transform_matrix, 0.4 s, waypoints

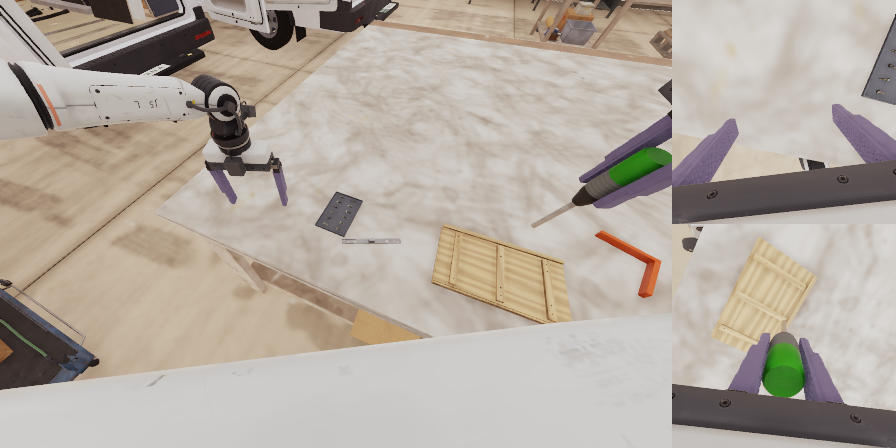R 344 -453 293, 14 -2 -99, 98 -11 15, 38. L 553 155 101, 0 0 -100, -16 -99 0, 128. Base. Camera 142 -8 555, 56 -6 -82, -11 -99 0
right matrix: 0.116 0.983 0.144 0.344 0.993 -0.115 -0.018 -0.453 -0.001 0.146 -0.989 0.293; gripper: 0.038
left matrix: 0.988 -0.156 -0.005 0.553 -0.156 -0.988 0.002 0.155 -0.005 -0.001 -1.000 0.101; gripper: 0.128
base: 0.000 0.000 0.000

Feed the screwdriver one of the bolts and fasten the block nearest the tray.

right matrix: 0.104 0.984 0.145 0.350 0.995 -0.103 -0.016 -0.447 -0.001 0.146 -0.989 0.295; gripper: 0.028
left matrix: 0.990 -0.140 -0.001 0.551 -0.140 -0.990 0.002 0.165 -0.001 -0.002 -1.000 0.102
base: 0.000 0.000 -0.227
